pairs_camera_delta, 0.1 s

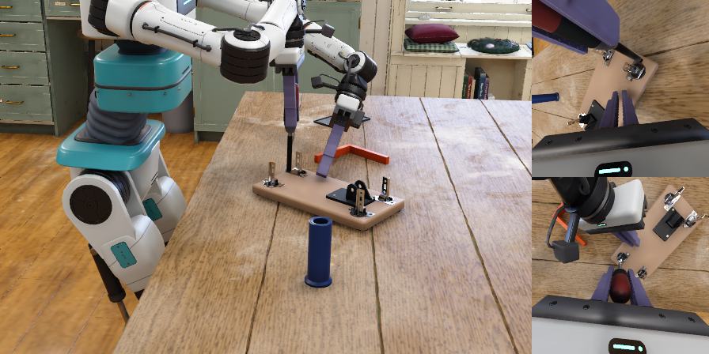R 60 -132 1623, 5 93 35, -18 36 -92, 32. L 129 -14 1618, -35 93 -15, 0 16 99, 9. Base. Camera 619, 1 -93 -36

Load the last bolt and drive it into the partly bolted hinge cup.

R: position x=+2 y=+5 z=+0 rotation rx=-0.3 ry=+0.9 rz=-0.2 grip=-32 | L: position x=+0 y=+2 z=+1 grip=+1 | base forward=+0 left=+0 turn_left=+0.0
